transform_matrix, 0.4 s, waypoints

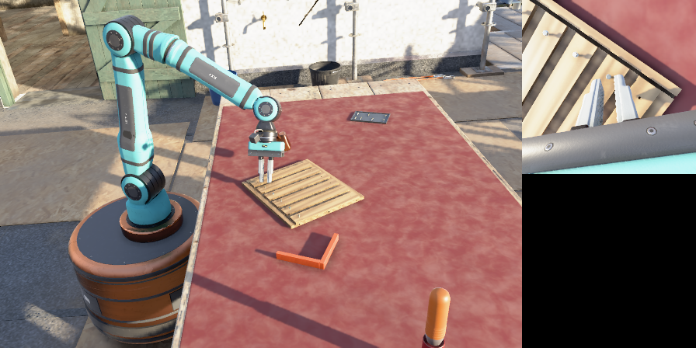R 564 -312 44, -11 -41 -91, -97 25 0, 15. Base. Camera 610 -1668 832, -4 87 -49, 100 0 -8
matrix: -0.222 -0.969 -0.106 0.564 -0.879 0.247 -0.409 -0.312 0.422 0.002 -0.907 0.044; gripper: 0.015
base: 0.000 0.000 0.000

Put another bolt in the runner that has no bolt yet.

matrix: -0.223 -0.969 -0.106 0.565 -0.881 0.247 -0.404 -0.308 0.417 0.003 -0.909 0.061
